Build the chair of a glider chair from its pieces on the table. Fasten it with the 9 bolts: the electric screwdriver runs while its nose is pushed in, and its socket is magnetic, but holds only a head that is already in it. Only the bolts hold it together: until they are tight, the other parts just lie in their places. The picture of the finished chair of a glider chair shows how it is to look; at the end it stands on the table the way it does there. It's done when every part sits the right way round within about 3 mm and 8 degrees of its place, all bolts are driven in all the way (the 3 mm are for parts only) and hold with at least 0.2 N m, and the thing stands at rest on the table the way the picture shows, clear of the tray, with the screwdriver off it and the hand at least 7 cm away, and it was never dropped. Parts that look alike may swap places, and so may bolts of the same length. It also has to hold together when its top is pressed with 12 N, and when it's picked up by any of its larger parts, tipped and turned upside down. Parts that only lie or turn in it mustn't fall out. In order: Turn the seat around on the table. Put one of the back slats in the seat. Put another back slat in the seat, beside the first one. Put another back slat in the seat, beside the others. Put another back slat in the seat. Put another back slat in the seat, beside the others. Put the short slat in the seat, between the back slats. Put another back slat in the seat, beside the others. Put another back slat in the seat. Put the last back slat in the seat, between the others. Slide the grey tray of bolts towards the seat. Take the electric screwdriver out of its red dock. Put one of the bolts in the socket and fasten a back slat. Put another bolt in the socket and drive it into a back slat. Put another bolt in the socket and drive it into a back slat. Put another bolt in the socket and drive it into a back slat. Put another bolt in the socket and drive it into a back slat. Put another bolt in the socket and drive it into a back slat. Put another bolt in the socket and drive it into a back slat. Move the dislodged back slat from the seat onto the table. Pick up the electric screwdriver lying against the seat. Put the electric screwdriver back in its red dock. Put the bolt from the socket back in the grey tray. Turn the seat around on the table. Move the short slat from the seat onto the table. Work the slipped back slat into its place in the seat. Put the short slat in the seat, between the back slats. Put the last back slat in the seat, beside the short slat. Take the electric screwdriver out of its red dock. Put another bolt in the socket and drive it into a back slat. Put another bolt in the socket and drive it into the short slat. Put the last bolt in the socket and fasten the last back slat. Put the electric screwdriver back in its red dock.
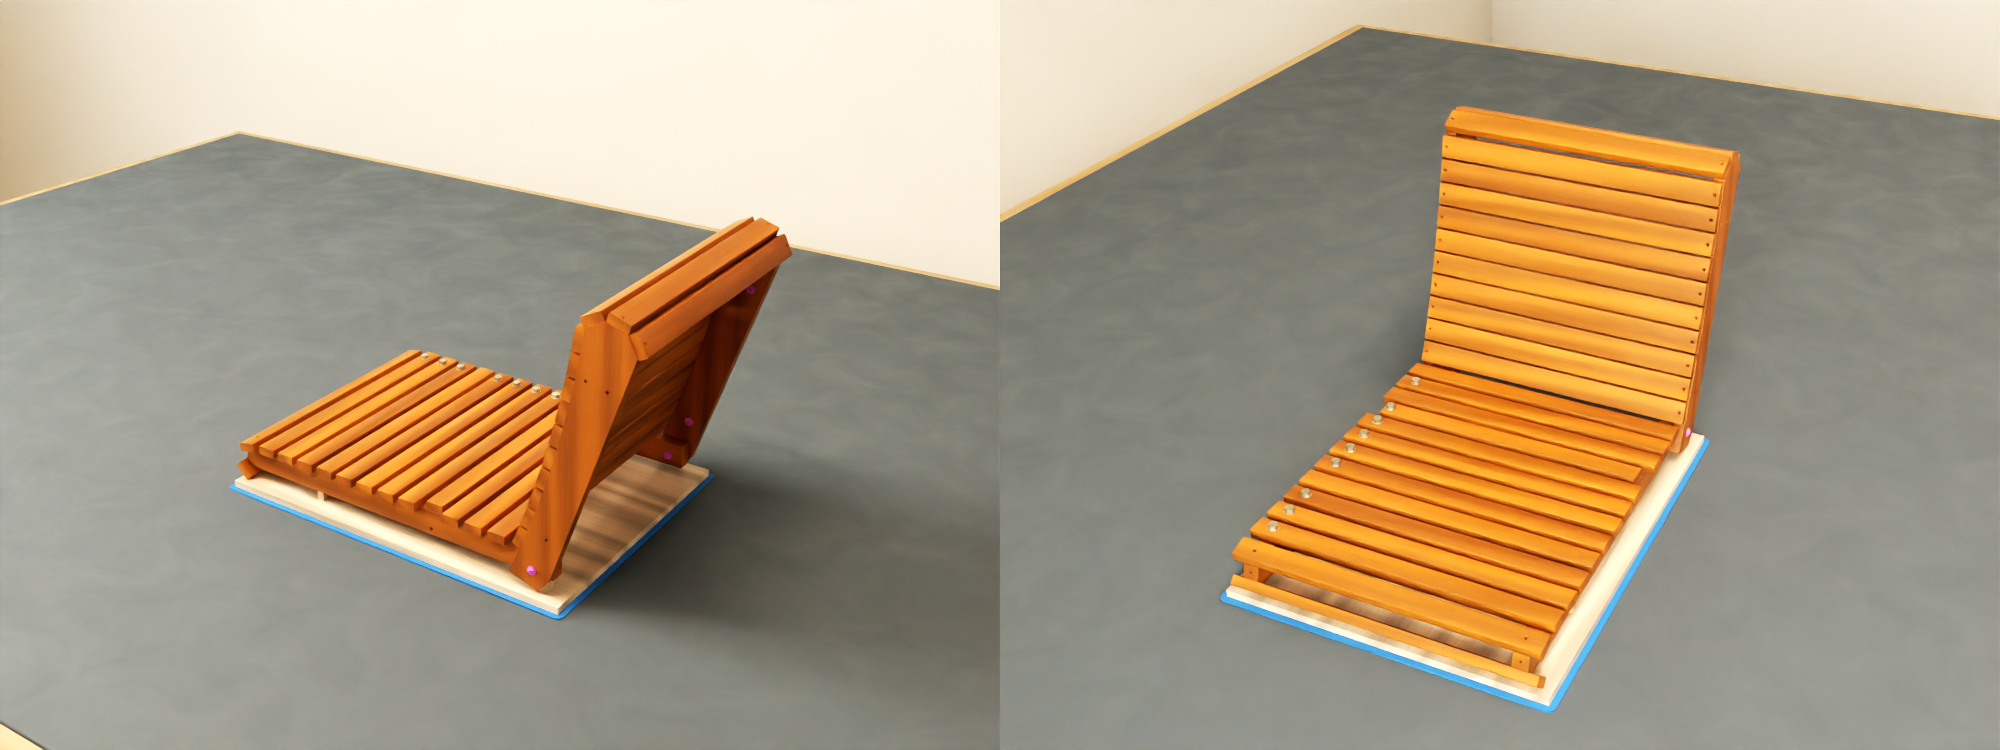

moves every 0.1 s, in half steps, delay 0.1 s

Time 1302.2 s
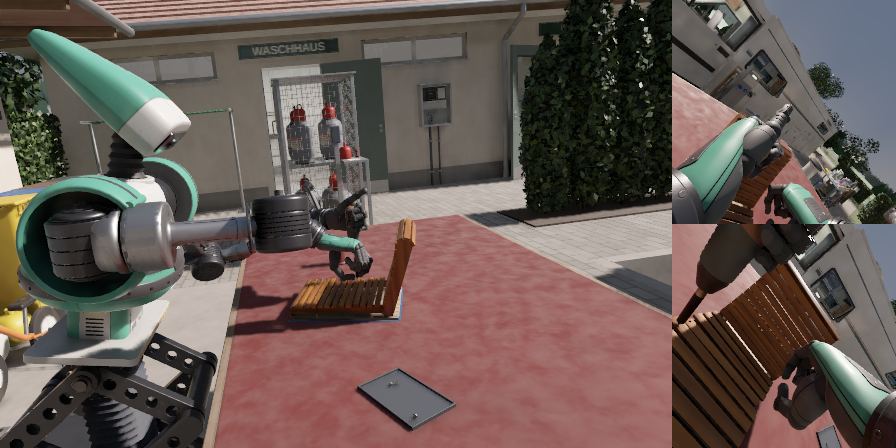C513 R508597511526595481596475510000t518536606i519558608m506544574r490540566l479539559e476541433 L509563535512497401402517488000t565404580i522460573m505459576r489465572l472457575e399594571

hold
hold
hold
hold
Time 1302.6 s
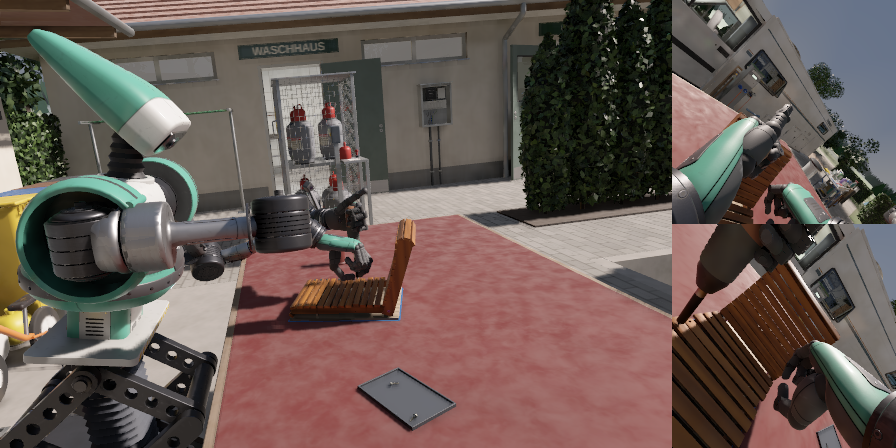C513 R508597511526595481596475510000t518536606i519558608m506544574r490540566l479539559e476541433 L509563535512497401402517488000t565404580i522460573m505459576r489465572l472457575e399594571

hold
hold
hold
hold
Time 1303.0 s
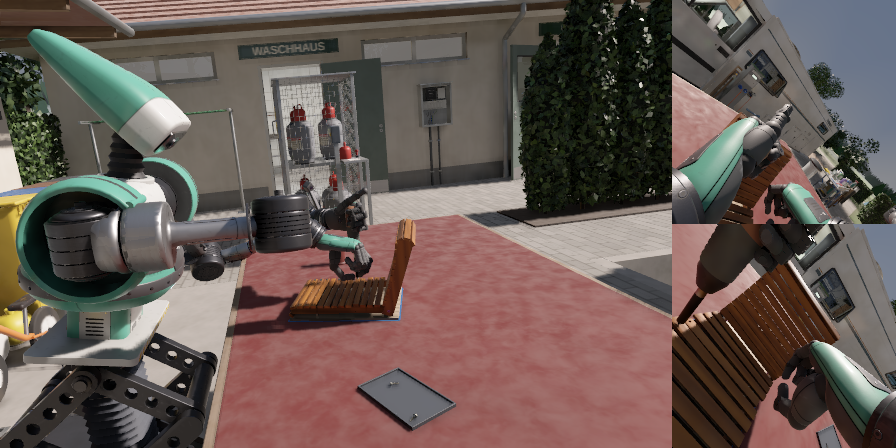C513 R508597511526595481596475510000t518536606i519558608m506544574r490540566l479539559e476541433 L509563535512497401402517488000t565404580i522460573m505459576r489465572l472457575e399594571

hold
hold
hold
hold
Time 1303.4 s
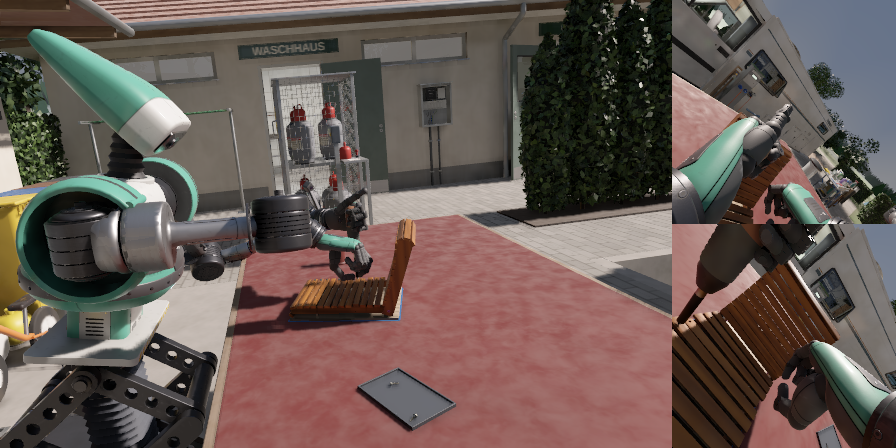C513 R508597511526595481596475510000t518536606i519558608m506544574r490540566l479539559e476541433 L509563535512497401402517488000t565404580i522460573m505459576r489465572l472457575e399594571

hold
hold
hold
hold
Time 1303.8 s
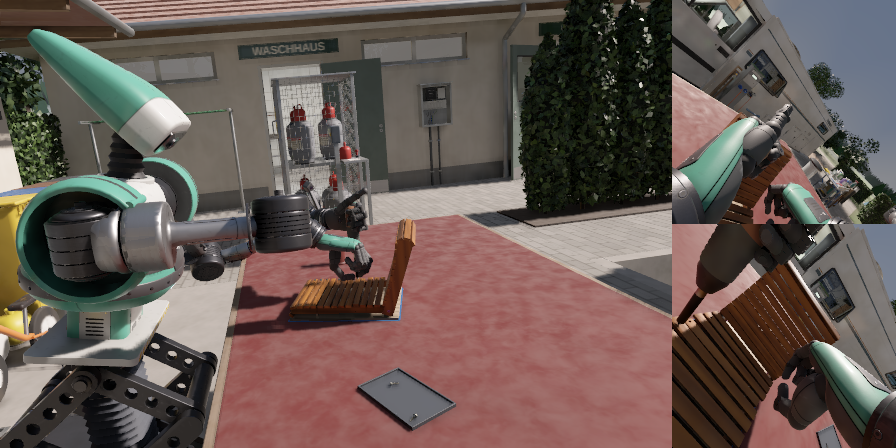C513 R508597511526595481596475510000t518536606i519558608m506544574r490540566l479539559e476541433 L509563535512497401402517488000t565404580i522460573m505459576r489465572l472457575e399594571

R501500496
R504502486501494503500 L500500500497500501500
R508504474503486507500
R509506461503476509500 L500504500497500501500
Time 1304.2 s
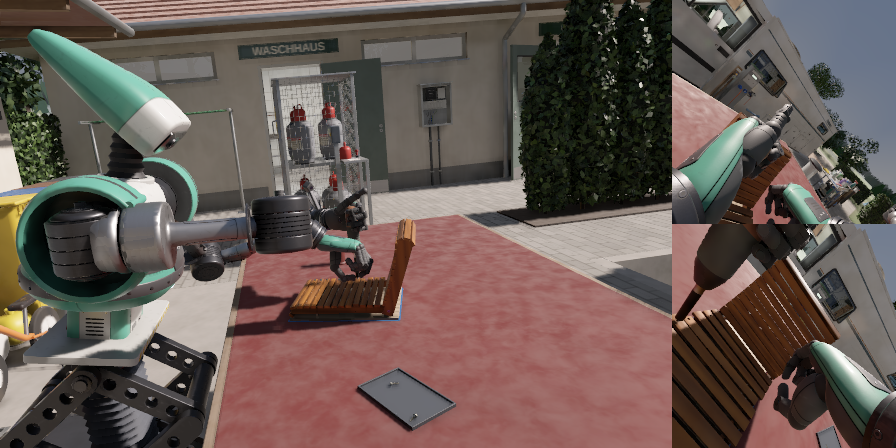C513 R508598509525595482596476512000t518536606i519558608m506544574r490540566l479539559e477541431 L509563536512496401402517488000t565404580i522460573m505459576r489465572l472457575e399594571

R510506449504470512500 L500508500497500501500
R513508437505464515500e504488388 L500510500
R517510427505458518500 L501510498496500499500
R518512421505454518500
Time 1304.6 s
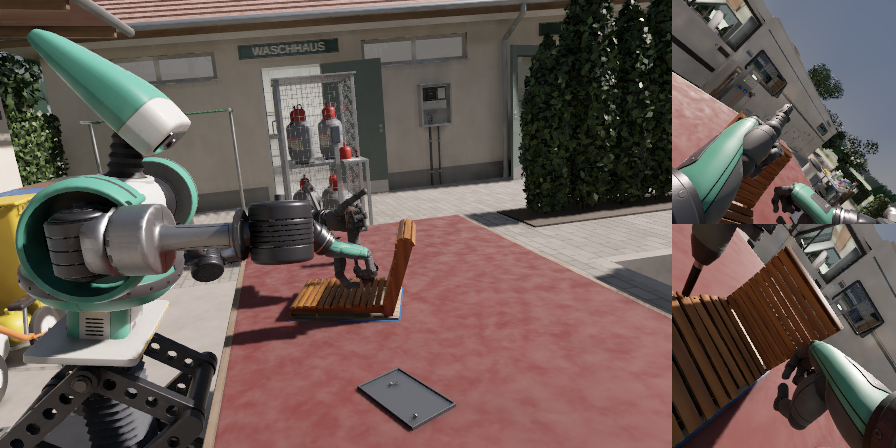C513 R510599499520597490593484532000t518536606i519558608m506544574r490540566l479539559e479540414 L509564536512496401402517488000t565404580i522460573m505459576r489465572l472457575e399594571

R519514417506452520500 L501508498
R519514417506452520500e463492380 L500508500
R520514418506452520500
R520514418506452520500
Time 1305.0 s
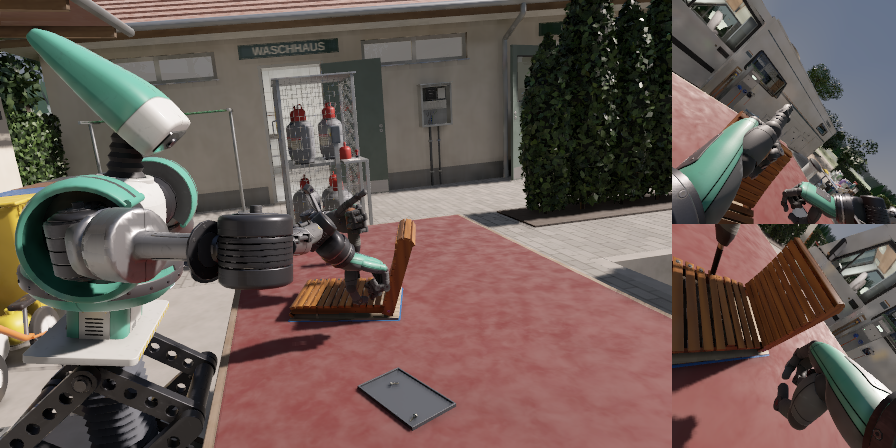C513 R513602482510600498579494561000t518536606i519558608m506544574r490540566l479539559e474539389 L509565535512496401402517488000t565404580i522461573m505459576r489465572l472457575e399595570

R521514416506452520500
R521514416506452520500
R523514417506452520500
R522514419506452520500
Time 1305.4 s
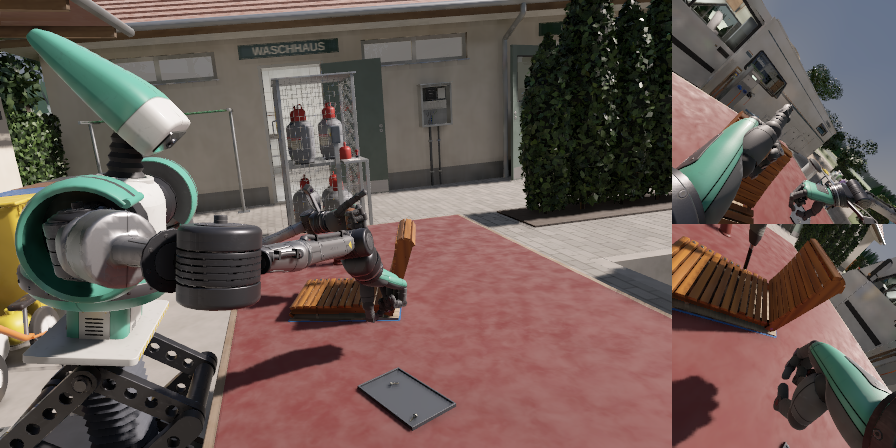C513 R516605466496600502555500583000t518536606i519558608m506544574r490540566l479539559e466538374 L509565536512496401402517487000t565404580i522461573m505459576r489465572l472457575e399595570

R522514419506452520500 Li500500496
R519514424506452520500
R517512427507456519500 L502506501
R516512436505460518500e515516522
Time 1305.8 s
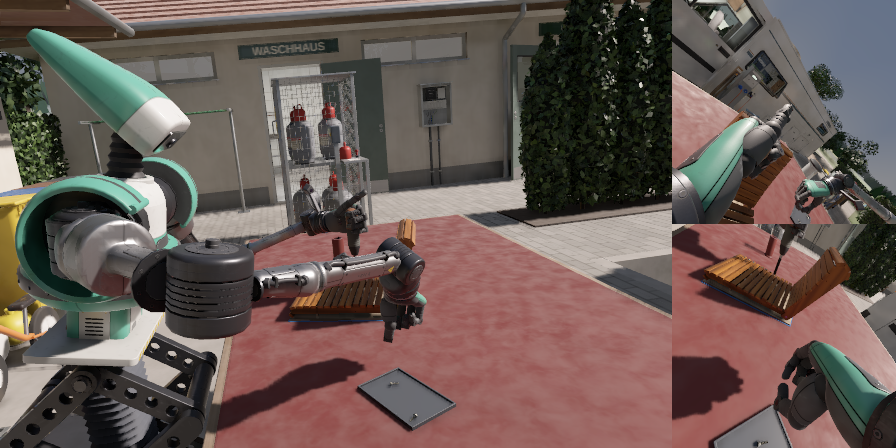C513 R520607450482598502526502597000t518536606i519558608m506544574r490540566l479539559e463544370 L509565536512496401402517487000t565404580i522461573m505459576r489465572l472457575e399595570

R515510441503464514500
R514512449502466511500
R512516456502472511500
R509520465501478510500
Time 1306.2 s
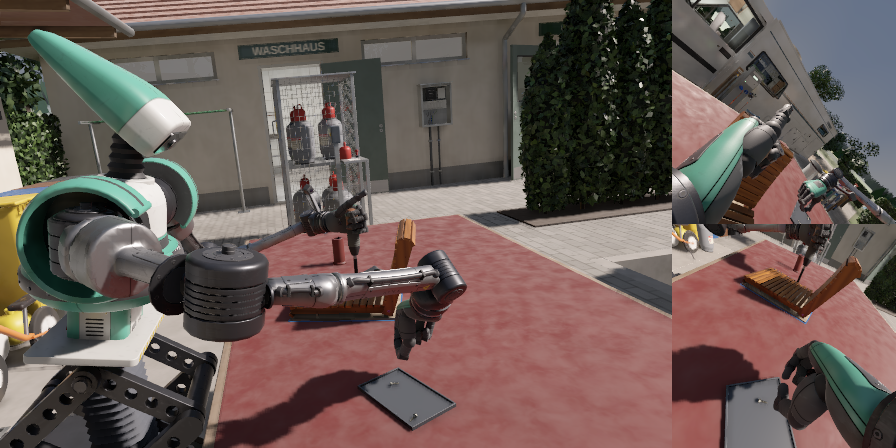C513 R522610439473596500501500600000t518536606i519558608m506544574r490540566l479539559e466547375 L509565536513496401402517486000t565404580i522460573m505458576r489465572l471457575e399595570

R505522477500486507500
R504522491501492503500 L499506502i500500496
R502520497
hold
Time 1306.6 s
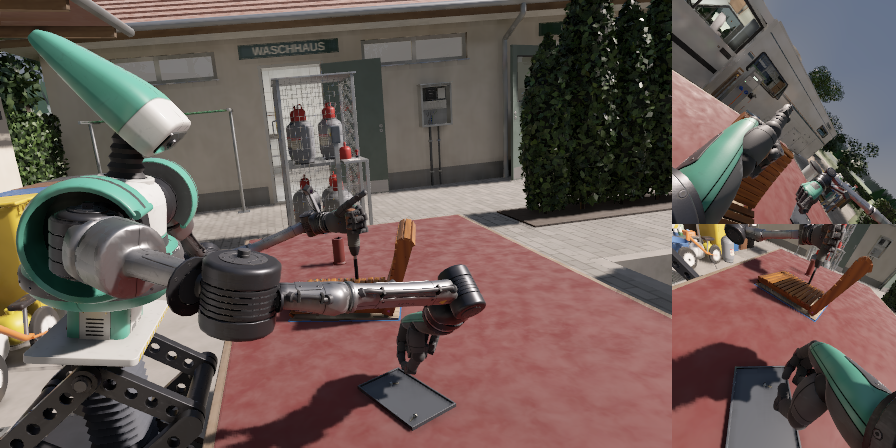C513 R523614435469595498493499600000t518536606i519558608m506544574r490540566l479539559e469550380 L509565537513494401402517486000t565404580i522460573m505458576r489465573l472457575e399595570

L496504495
R499498502 Lt499500500
hold
hold
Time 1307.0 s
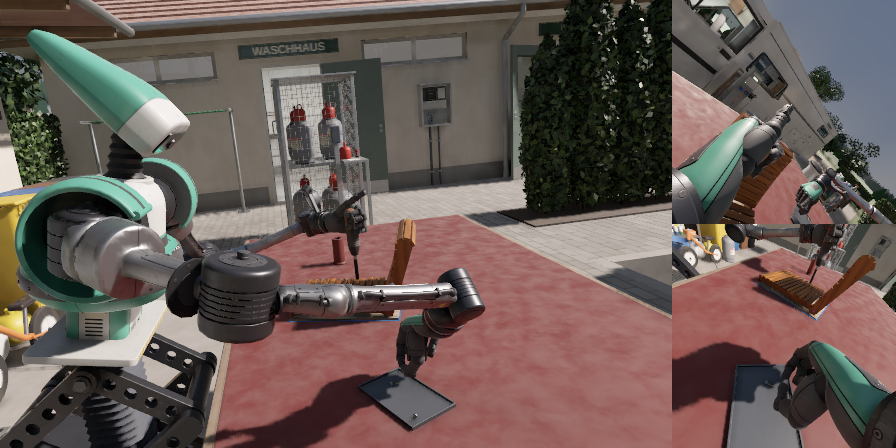C513 R523615434469595498493499600000t518536606i519558608m506544574r490540566l479539559e469551380 L508565537513495401402517486000t565404579i522461573m505458576r489464573l472457575e398595570

hold
hold
hold
hold
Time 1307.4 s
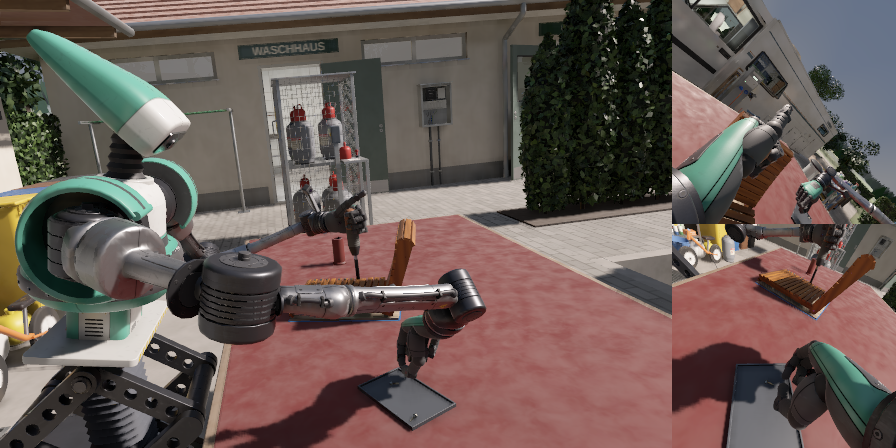C513 R523615434469595498493499600000t518536606i519558608m506544574r490540566l479539559e469551380 L508565536513496401402517486000t565404579i522461573m505459576r489465573l472457575e398595570

Li500500496
hold
L500504493
Lm500501496
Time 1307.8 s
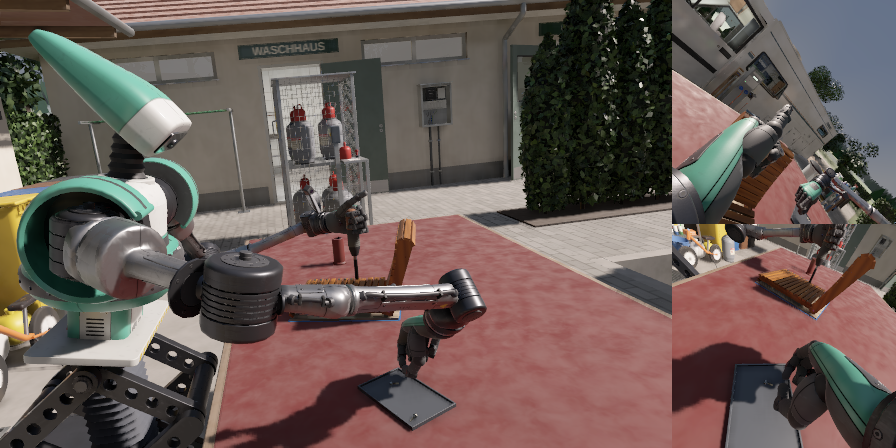C513 R523615434469595498493499600000t518536606i519558608m506544574r490540566l479539559e469551380 L509565536513495401402517486000t565405579i522461573m505458576r489464573l471457575e399595570

hold
R499498502
hold
L504504498496502502500i500499495
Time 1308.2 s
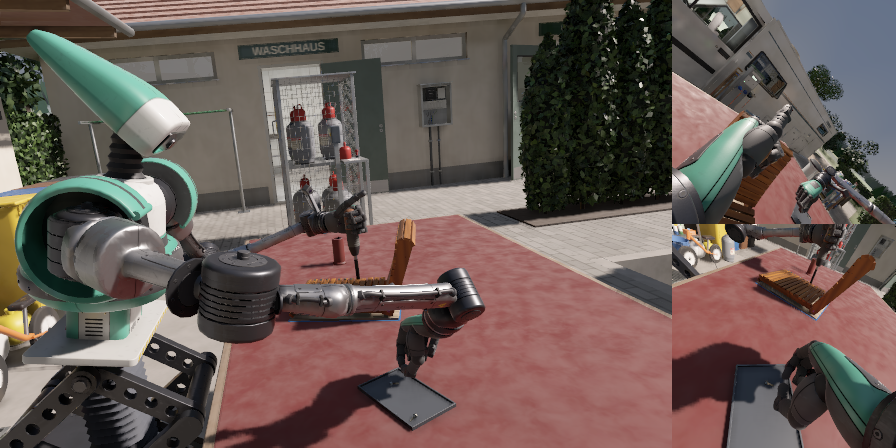C513 R523615434469595498493499600000t518536606i519558608m506544574r490540566l479539559e469551380 L508565536512496401402518487000t565405579i522462573m505459576r489465573l471457575e399595570

hold
hold
Li500500496
hold
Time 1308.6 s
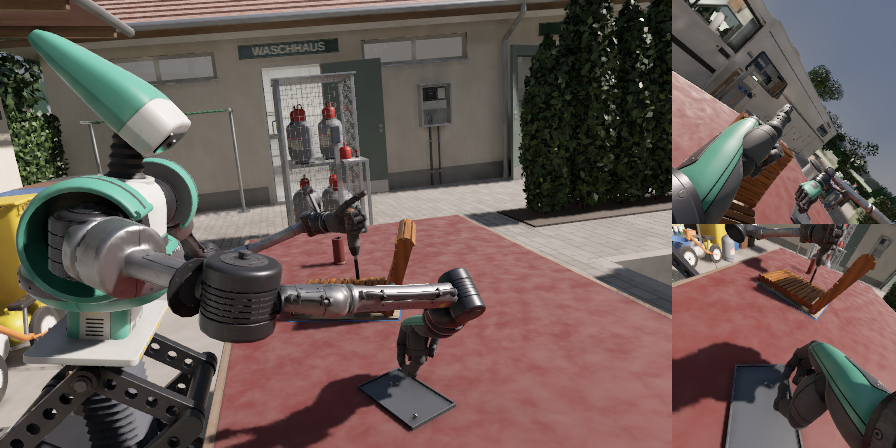C513 R523615435469595498493500600000t518536606i519558608m506544574r490540566l479539559e469551380 L509565536513495401402517487000t565405579i522462572m505459576r489465573l471457575e399595570

hold
hold
hold
hold
